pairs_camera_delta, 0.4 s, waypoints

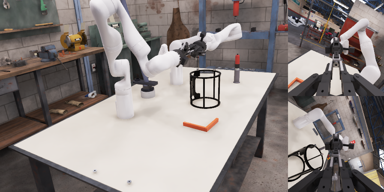R 214 -221 1273, 55 -32 77, 28 -80 -54, 10. L 244 -237 1313, -55 32 -77, -79 -51 35, 15. Camera 588, -8 -94 -34

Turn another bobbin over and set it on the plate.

R: position x=+0 y=+0 z=+1 grip=+12 | L: position x=+0 y=+0 z=+0 grip=-7
